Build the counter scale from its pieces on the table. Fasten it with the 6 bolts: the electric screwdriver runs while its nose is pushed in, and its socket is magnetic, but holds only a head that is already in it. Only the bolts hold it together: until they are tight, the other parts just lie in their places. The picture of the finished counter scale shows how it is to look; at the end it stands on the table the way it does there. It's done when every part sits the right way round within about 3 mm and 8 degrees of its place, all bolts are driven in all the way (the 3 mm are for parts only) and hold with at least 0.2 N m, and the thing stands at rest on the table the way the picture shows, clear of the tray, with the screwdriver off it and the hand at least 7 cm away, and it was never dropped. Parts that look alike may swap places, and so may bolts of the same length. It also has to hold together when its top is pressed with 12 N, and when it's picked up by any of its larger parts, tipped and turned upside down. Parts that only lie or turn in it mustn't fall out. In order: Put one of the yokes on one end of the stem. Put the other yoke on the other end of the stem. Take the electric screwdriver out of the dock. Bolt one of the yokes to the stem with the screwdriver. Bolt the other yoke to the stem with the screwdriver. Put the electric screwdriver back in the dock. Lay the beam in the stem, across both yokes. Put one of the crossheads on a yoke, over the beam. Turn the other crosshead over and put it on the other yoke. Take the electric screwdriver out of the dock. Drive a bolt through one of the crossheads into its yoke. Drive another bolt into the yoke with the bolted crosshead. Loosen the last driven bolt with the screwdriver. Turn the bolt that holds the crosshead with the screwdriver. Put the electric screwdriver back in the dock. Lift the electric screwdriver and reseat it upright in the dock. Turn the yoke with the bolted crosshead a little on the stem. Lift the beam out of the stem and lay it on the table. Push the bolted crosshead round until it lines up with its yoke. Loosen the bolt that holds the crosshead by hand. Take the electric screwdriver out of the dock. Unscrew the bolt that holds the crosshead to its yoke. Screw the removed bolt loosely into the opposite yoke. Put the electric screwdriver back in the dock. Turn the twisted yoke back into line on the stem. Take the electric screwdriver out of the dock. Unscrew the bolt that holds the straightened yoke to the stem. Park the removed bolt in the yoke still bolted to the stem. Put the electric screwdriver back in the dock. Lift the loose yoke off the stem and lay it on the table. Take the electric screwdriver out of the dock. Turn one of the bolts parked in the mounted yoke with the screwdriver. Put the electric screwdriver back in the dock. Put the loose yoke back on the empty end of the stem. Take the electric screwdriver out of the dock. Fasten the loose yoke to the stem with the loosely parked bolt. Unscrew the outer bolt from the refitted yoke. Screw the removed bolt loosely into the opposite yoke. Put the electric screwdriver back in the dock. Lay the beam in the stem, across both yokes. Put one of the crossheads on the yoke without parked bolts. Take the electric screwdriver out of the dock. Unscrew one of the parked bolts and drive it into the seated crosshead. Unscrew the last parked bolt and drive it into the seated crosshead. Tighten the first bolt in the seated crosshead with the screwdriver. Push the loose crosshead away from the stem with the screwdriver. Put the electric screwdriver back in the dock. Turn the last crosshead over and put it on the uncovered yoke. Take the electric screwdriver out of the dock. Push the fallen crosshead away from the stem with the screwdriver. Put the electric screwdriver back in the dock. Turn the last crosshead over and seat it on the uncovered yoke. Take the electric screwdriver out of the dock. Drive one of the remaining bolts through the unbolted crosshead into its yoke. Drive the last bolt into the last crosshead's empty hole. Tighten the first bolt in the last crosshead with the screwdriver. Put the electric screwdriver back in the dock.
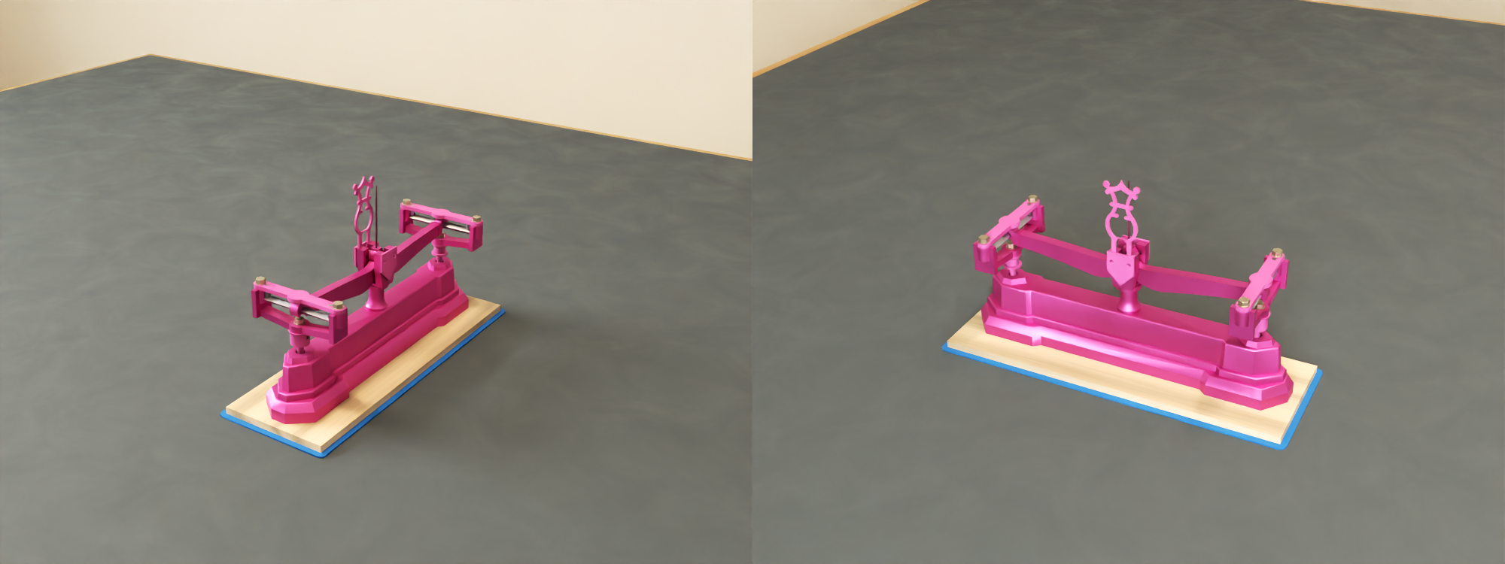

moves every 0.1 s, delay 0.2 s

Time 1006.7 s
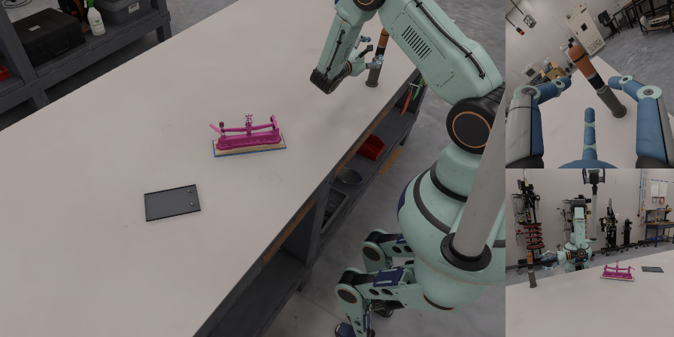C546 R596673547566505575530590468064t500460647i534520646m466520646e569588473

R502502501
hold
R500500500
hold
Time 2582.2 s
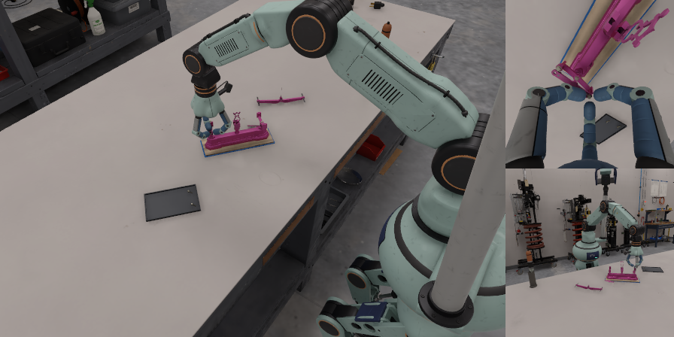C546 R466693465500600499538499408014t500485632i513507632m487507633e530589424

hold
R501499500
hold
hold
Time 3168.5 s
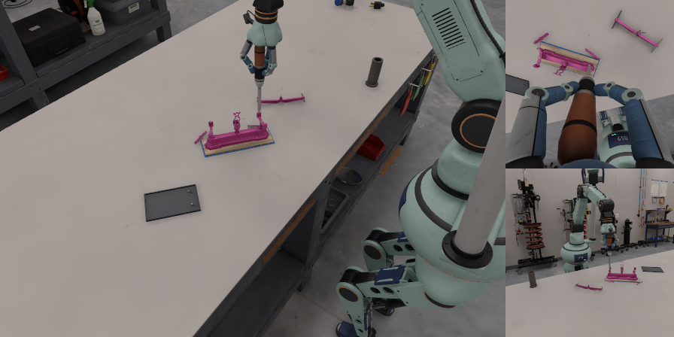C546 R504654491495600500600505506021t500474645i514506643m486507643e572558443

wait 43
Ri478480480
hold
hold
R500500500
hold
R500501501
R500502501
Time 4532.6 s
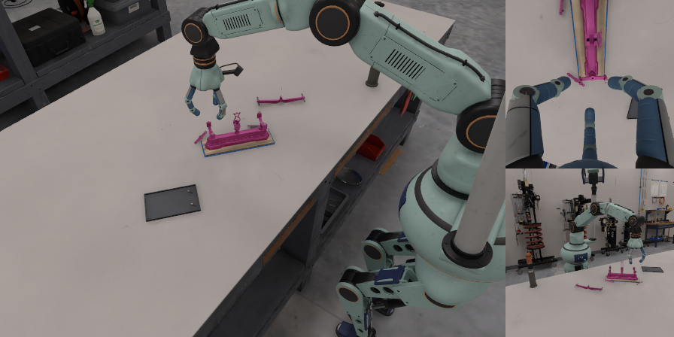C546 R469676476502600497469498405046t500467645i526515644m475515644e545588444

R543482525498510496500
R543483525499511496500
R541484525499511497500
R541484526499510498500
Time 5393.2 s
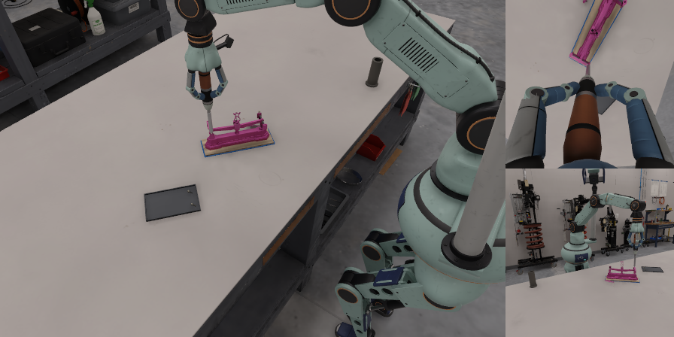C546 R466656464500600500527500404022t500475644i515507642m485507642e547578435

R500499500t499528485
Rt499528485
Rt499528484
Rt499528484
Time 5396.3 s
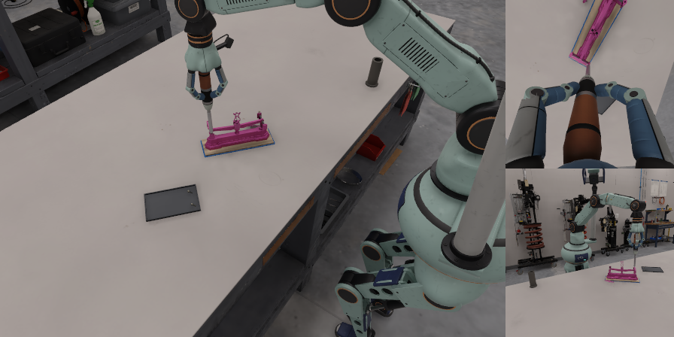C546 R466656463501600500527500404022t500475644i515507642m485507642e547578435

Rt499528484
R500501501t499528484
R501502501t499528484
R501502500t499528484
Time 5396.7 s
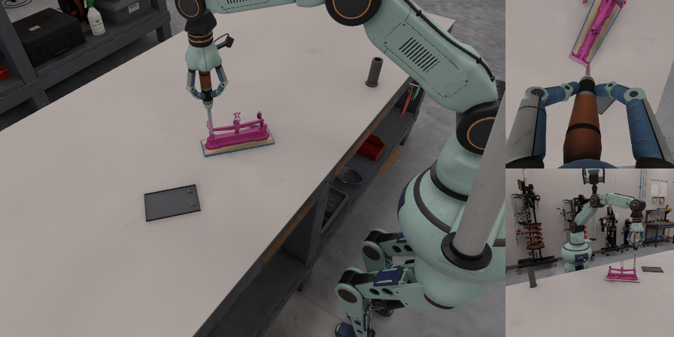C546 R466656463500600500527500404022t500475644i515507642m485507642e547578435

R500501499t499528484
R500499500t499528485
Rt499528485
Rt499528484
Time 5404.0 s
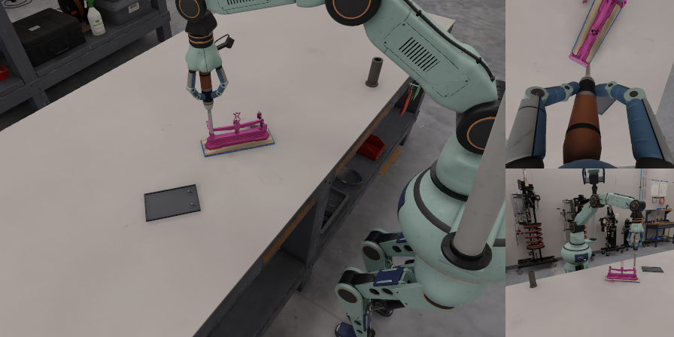C546 R467656464500600500527500404022t500475644i515507642m485507642e547578435

Rt499528485
Rt499528484
Rt499528484
Rt499528485
Rt499528485
Rt499528485
Rt499528484
Rt499528484
Rt499528485
Rt499528485
Rt499528485
Rt499528485
Rt499528484
Rt499528484
Rt499528485
Rt499528485
Rt499528485
Rt499528485
Rt499528484
Rt499528484
Rt499528485
Rt499528485
Rt499528485
Rt499528485
Rt499528485
Rt499528484
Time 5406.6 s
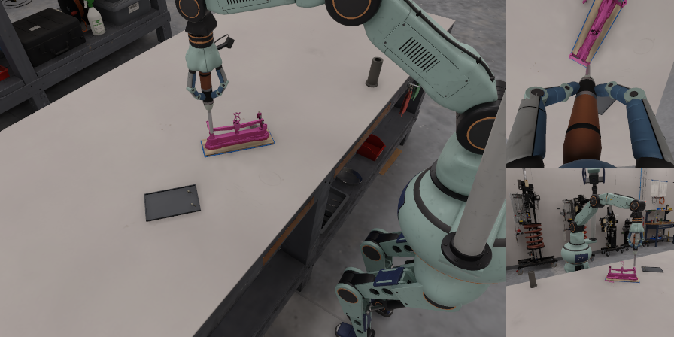C546 R467656464500600500527500404022t500475644i515507642m485507642e547578435

Rt499528484
Rt499528485
Rt499528485
Rt499528485
Rt499528485
Rt499528485
Rt499528485
Rt499528485
Rt499528485
Rt499528485
Rt499528485
Rt499528484
Rt499528484
Rt499528485
Rt499528485
Rt499528485
Rt499528485
Rt499528485
Rt499528485
Rt499528485
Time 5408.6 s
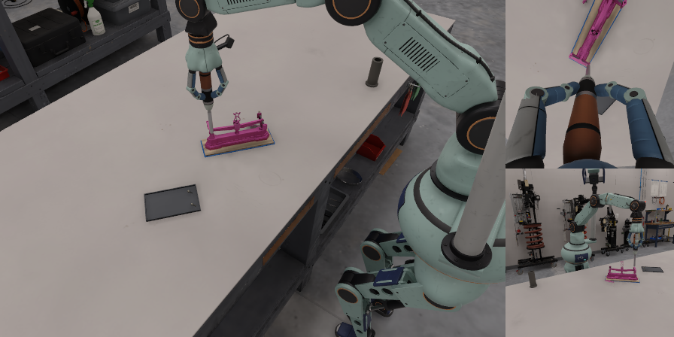C546 R467656464500600500527500404022t500475644i515507642m485507642e547578435

Rt499528485
Rt499528485
R500501500t499528485
R500503500t499528485
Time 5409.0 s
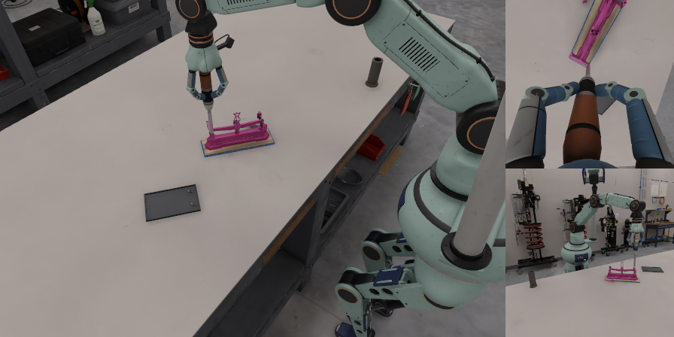C546 R467656464500600500527500404022t500475644i515507642m485507642e547578435

R500505500t499528485
R500507500t499528485
Rt499527485
R500505499t499527486
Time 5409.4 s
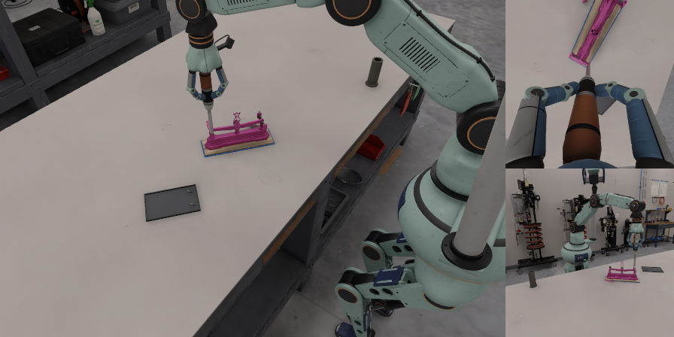C546 R467657464500600500527500404022t500475644i515507642m486507642e547578435

Rt499528485
R500505500t499527486
Rt499527486
R500505500t499527486m520480482
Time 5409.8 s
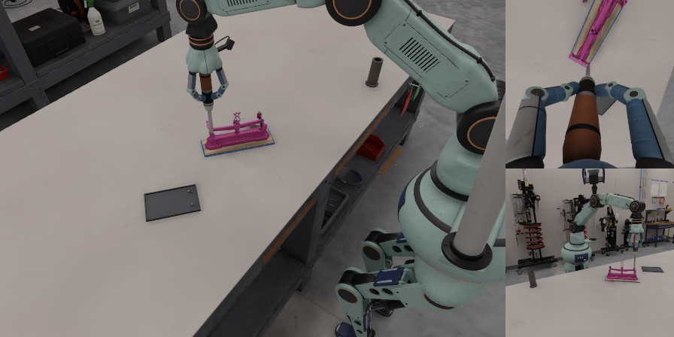C546 R467657463500600501527501404022t500475644i515507642m486507642e547578435

Rt499528485
R500505500t499528486
Rt499527486
Rt499527486
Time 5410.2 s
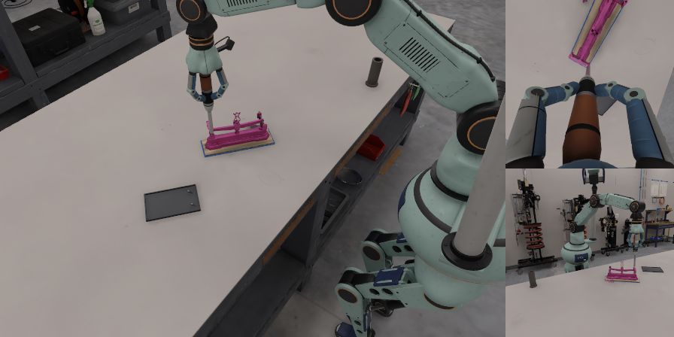C546 R467658463500600501527501404022t500475644i515507642m486507642e547578435

Rt499528485
Rt499528485
R500502500t499528485
R500500500t499527486
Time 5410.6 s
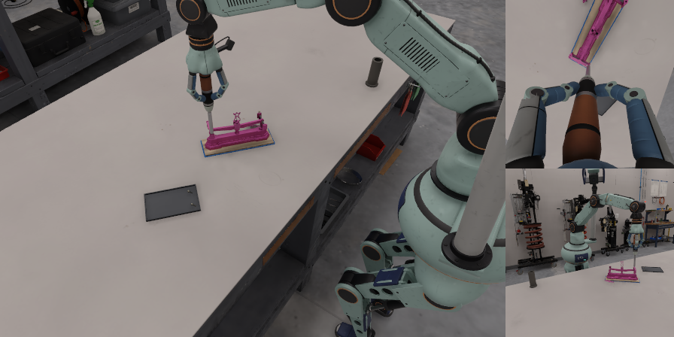C546 R467658463500600501527500404022t500475644i515507642m486507642e547578435

R500499500t499527486
R500499500t499528485
Rt499528485
Rt499528485
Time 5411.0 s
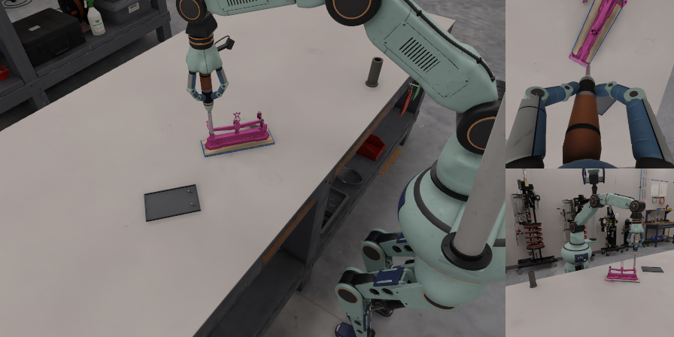C546 R467657463500600500527500404022t500475644i515507642m485507642e547578435

Rt499528485
Rt499528485
Rt499528485
Rt499528485
Rt499528485
Rt499528485
Rt499528485
Rt499528485
Rt499528485
Rt499528485
Rt499528485
Rt499528485
Rt499528485
Rt499528485
Rt499528485
Rt499528485
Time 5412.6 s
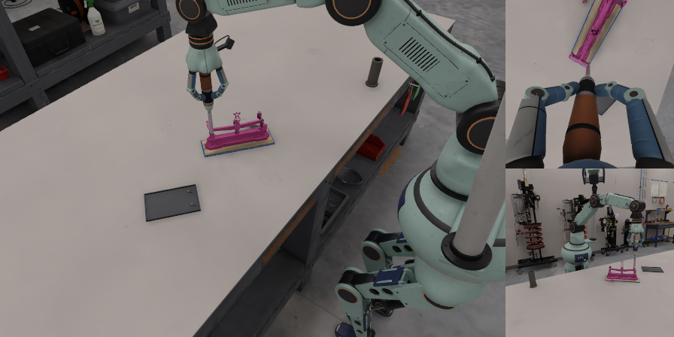C546 R467657464500600500527500404022t500475644i515507642m485507642e547578435

Rt499528485
Rt499528485
Rt499528485
Rt499528485
Rt499528485
Rt499528485
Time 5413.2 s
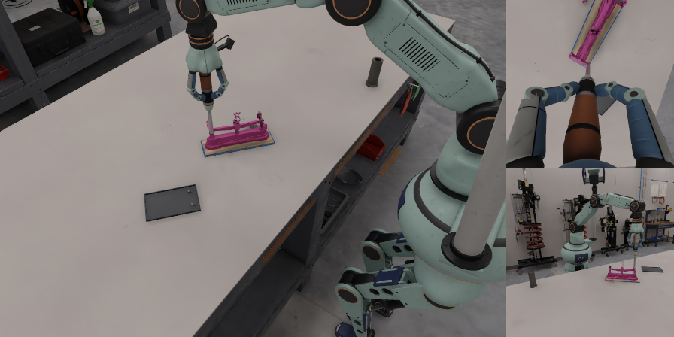C546 R467657464500600500527500404022t500475644i515507642m485507642e547578435

Rt499528485
Rt499528485
Rt499528485
Rt499528485
Rt499528485
Rt499528485
Rt499528485
Rt499528485
Rt499528485
Rt499528485
Rt499528485
Rt499528485
Rt499528485
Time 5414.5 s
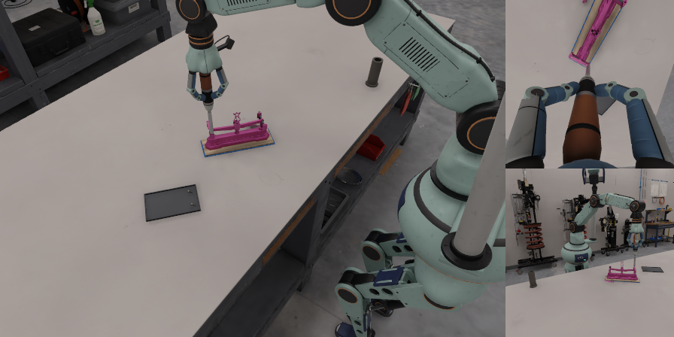C546 R467657464500600500527500404022t500475644i515507642m485507642e547578435

Rt499528485
Rt499528485
Rt499528485
Rt499528485
Rt499528485
Rt499528485
Rt499528485
Rt499528485
Rt499528485
Rt499528485
Rt499528485
Rt499528485
Rt499528485
Rt499528485
Rt499528485
Rt499528485
Rt499528485
Rt499528485
Rt499528485
Rt499528485
Rt499528485
Rt499528485
Rt499528485
Rt499528485
Rt499528485
Rt499528485
Rt499528485
Rt499528485
Rt499528485
Rt499528485
Rt499528485
Rt499528485
Rt499528485
Rt499528485
Rt499528485
Rt499528485
R500498500t499528485
R500496500t499528485
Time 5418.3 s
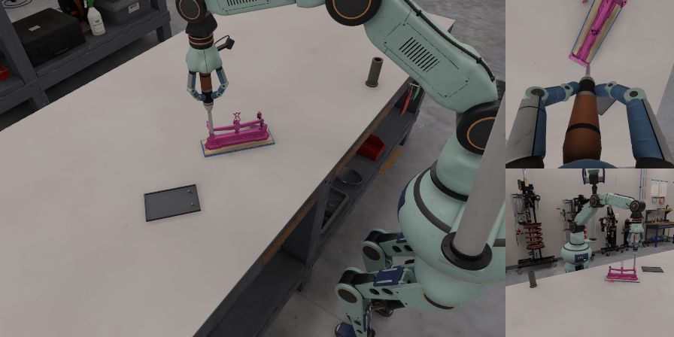C546 R467657464500600500527500404022t500475644i515507642m485507642e547578435

R500493500t499528484
R500490501500502500500t499528484
R499489503500505500500t499528484
R498490507500510500500t499528484
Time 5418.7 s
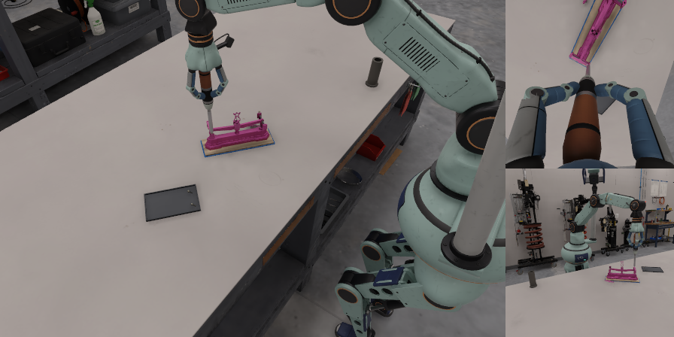C546 R466655464500600500526500404022t500475644i515507642m485507642e547577435

R497492512500518500500t499528484
R495495515500523500500t499528484
R495498516500524500500t499528484
R495501514501522500500t499528485
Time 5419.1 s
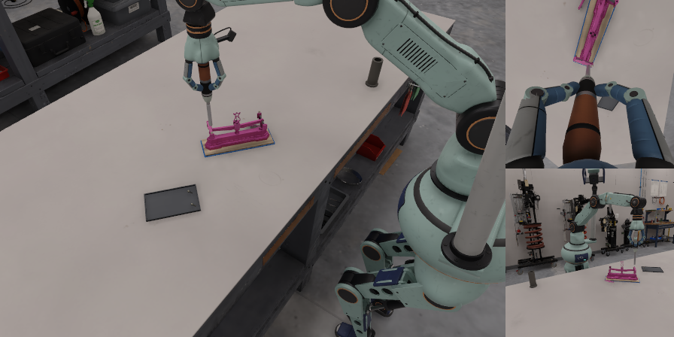C546 R465651468500600500502500400022t500475644i515507642m485507642e546581437

R496501510501516500500t499528484
R498501506500510500500t499528484
R499500503t499528484
Rt499528484
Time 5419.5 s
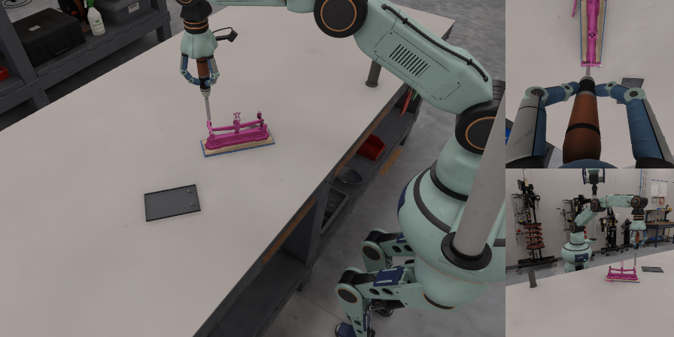C546 R463652473501600500476501403022t500475644i515507642m485507642e543587439

Rt499528484
Rt499528484
Rt499528484
Rt499528484
Rt499528484
Rt499528484
Rt499528484
Rt499528484
Rt499528484
Rt499528484
Rt499528484
Rt499528485
Rt499528485
Rt499528484
Rt499528484
Rt499528484
Rt499528484
Rt499528485
Rt499528485
Rt499528484
Rt499528484
Rt499528484
Rt499528485
Rt499528485
Rt499528484
Rt499528484
Rt499528484
Rt499528485
Rt499528485
Rt499528484
Rt499528484
Rt499528484
Rt499528485
Rt499528485
Rt499528484
Rt499528484
Rt499528484
Rm520481483
Rt499528485
Rt499528484
Rt499529484
Rt499529484
Rt499528484
Rt499528484
Rt499528484
Rt499529484
Rt499529484
Rt499528484
Rt499528484
Rt499528484
Rt499529484
R499500500t499529484
R497501500t499528484
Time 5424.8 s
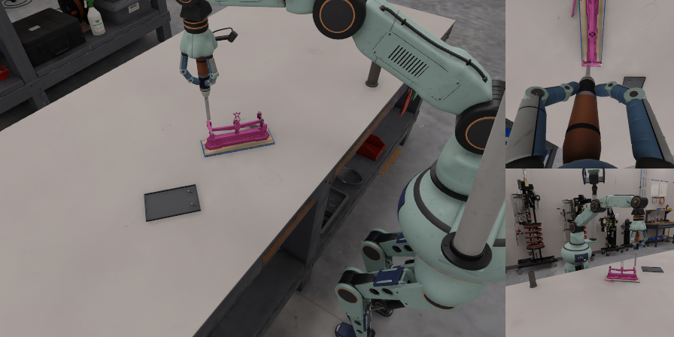C546 R463652473501600500476501403022t500475644i515507642m485507642e543587439

R495503500t499528484
R492505500t499528484
R491506500t499529484
R494507499t499529484
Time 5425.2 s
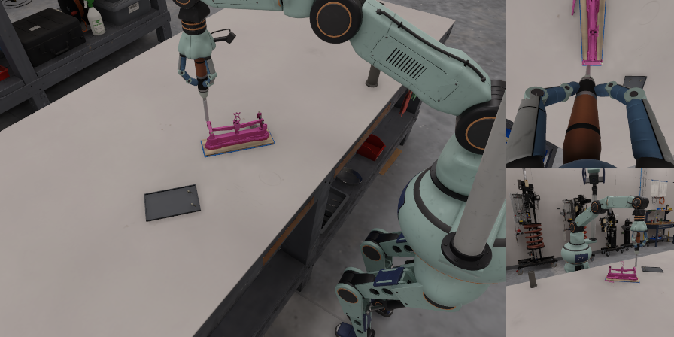C546 R461654473501600500476501403022t500475644i515507642m485507642e541591440

R497507499t499528484
R500507500t499528484
R501505501t499529484
R502503501t499529484
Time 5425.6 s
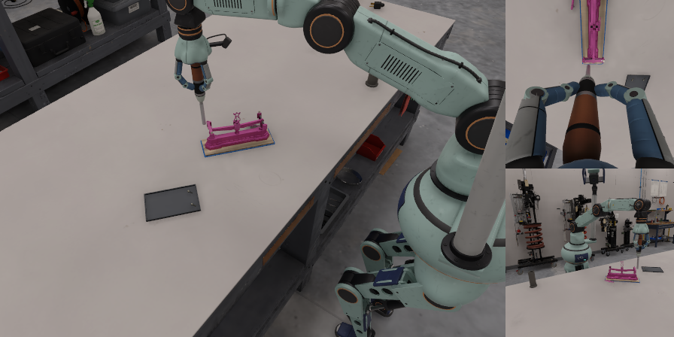C546 R459657473501600500476501403022t500475644i515507642m485507642e539595440

R502501500t499528484
R502500500t499528484
R502499500t499529484
R502499501t499529484
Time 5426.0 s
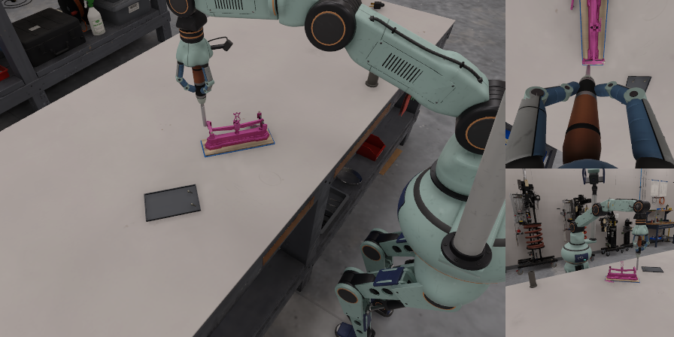C546 R460658473501600500476501403022t500475644i515507642m485507642e540594440

R502499501t499528484
Rt499528484
R501499500t499529484
R501499500t499529484
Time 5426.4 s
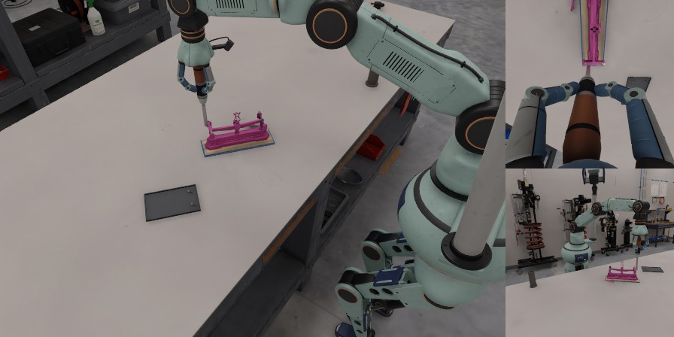C546 R460658474501600500476501403022t500475644i515507642m485507642e541593440

Rt499528484
Rt499528484
Rt499529484
Rt499529484
Rt499528484
Rt499528484m520480482
Rt499529484
Rt499529484
hold
Rt499528485
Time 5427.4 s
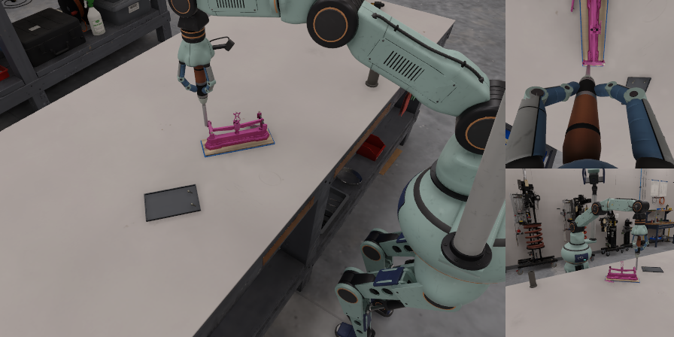C546 R461658474501600500476501403022t500475644i515507642m485507642e541592440

Rt499528485
Rt499528484
Rt499529484
Rt499529484
hold
Rt499528485
Rt499528485
Rt499528484
Rt499529484
Rt499529484
hold
Rt499528485
hold
Rt499528484
Rt499529484
Rt499529484
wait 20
Ri483485487
hold
hold
hold
hold
hold
hold
hold
hold
hold
hold
hold
hold
hold
hold
hold
hold
hold
hold
Ri482485487
hold
Rt499528484
Rt499528484
Rt499529484m520481483
Rt499529484
Rt499529484
Rt499529484
Rt499529484
Rt499529484
Rt499529484
Rt499529484
Rt499529484
Rt499529484
Rt499529484
Rt499529484
Rt499529484
Rt499529484
Rt499529484i482485486
Rt499529484
Rt499529484
Rt499529484
Rt499529484
Rt499529484
Rt499529484
Rt499529484
Rt499529484
Rt499529484
Rt499529484
Rt499529484
Rt499529484
Rt499529484
Rt499529484
Rt499529484
Rt499529484
Rt499529484
Rt499529484
Rt499529484
Rt499529484
Rt499529484
Rt499529484
Rt499529484
Rt499529484
Rt499529484
Rt499529484
Rt499529484
Rt499529484
Rt499529484
Rt499529484
Rt499529484
Rt499529484
R499498499t499529484
R498497499t499529484
R498494499t499529484
R498490500t499529484m519480483
R499489500t499529484
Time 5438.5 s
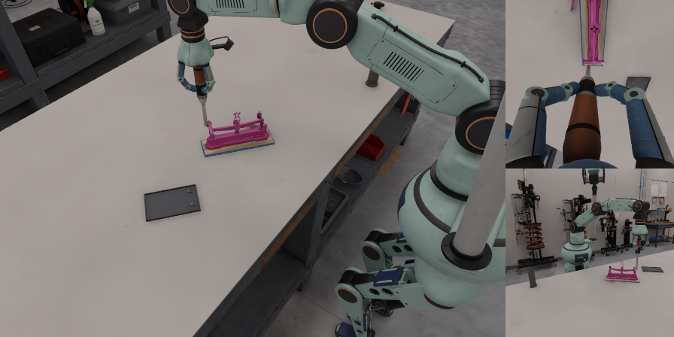C546 R460658473501600500476501403022t500475644i515507642m485507642e540593440

R500491500
R500494500
hold
hold
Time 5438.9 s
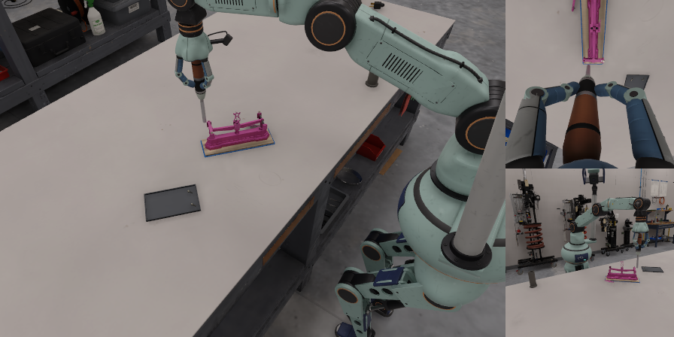C546 R460654473501600501476501403022t500475644i515507642m485507642e540594440

hold
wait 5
R500499500500501500500
R501498500500505501500
R501496500500509501500
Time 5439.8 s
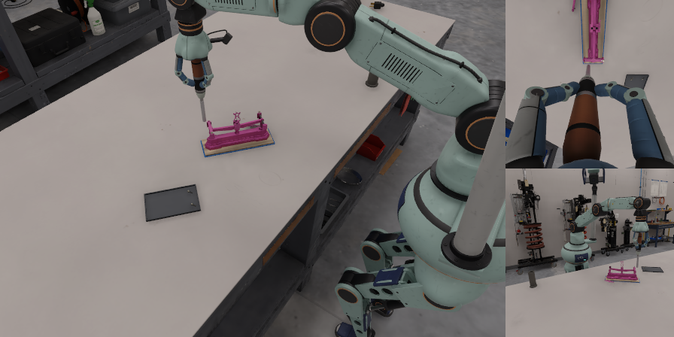C546 R460654474501600500475501403022t500475644i515507642m485507642e540594440

R502494500500515501500
R502493500500522501500
R504492501500527501500
R505492502500531501500
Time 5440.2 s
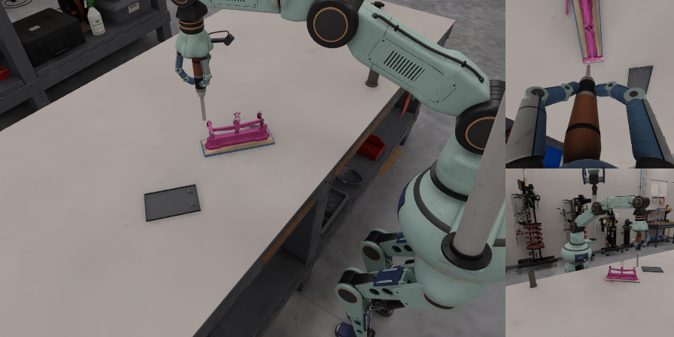C546 R460652474499600500454500411022t500475644i515507642m485507642e541591440

R506491503500532502500
R507491503500533502500
R509491503499532501500
R510492504499532501500
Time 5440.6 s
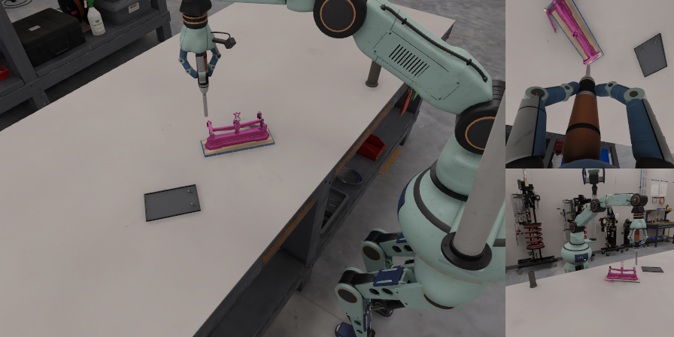C546 R463649475497600501417499444022t500475644i515507642m485507642e545585440

R510493504499532501500t499528484
R511493504499532501500
R512494505499532500500t499529484
R513494505499533500500t499529484
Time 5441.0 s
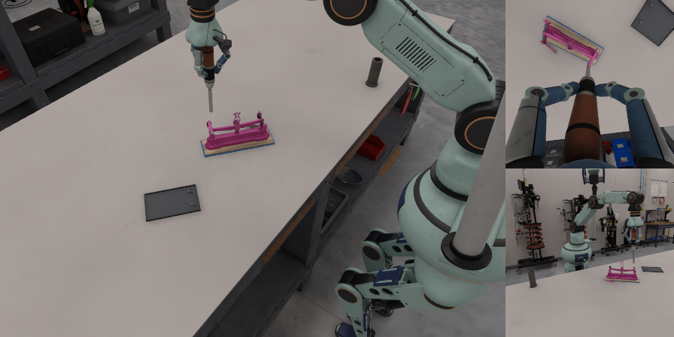C546 R467646477497600501401497489022t500475644i515507642m485507642e549579440

R514495506499533500500
R514495506499533500500
R514496506499532500500t499528484
R514497506499532501500t499528484
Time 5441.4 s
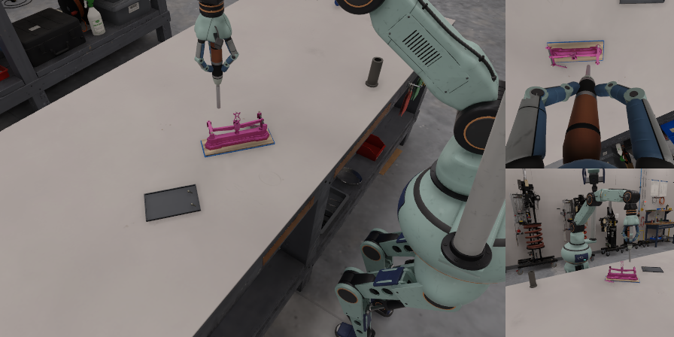C546 R473644479497600502408497539022t500475644i515507642m485507642e553573440

R515497506499532501500t499529484
R516498506499532500500t499529484
R515499506499532500500
R516500506499532500500t499528484
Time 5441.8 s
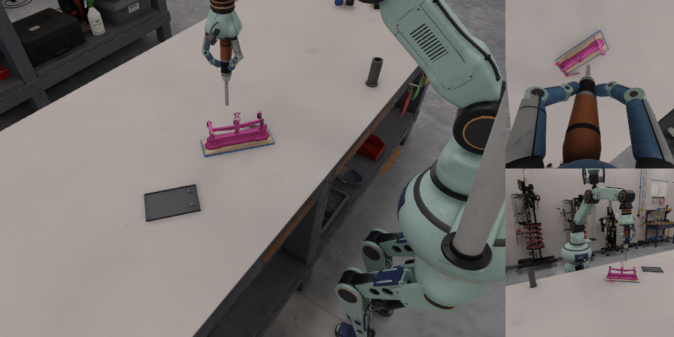C546 R479643482497600502438497578022t500475644i515507642m485507642e558568440

R516500505499533500500
R515500505499533500500t499529484
R515501505499532500500t499529484
R515502505499532500500t499529484
